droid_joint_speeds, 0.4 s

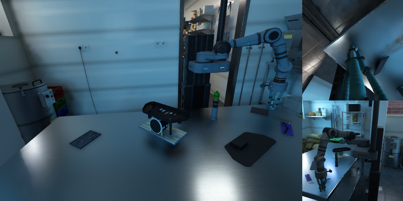R joints -22 -49 69 89 -6 25 -33, 334 435 13, 0 0 -100, 99 12 0, 22. Torso joints 827. Base. Camera 1286 -502 512, -93 3 -37, 5 100 -5

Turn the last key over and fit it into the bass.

[0.00, 0.00, -0.01, 0.00, 0.00, 0.01, 0.00, 0.88, 0.000, 0.000, 0.000, 0.000]
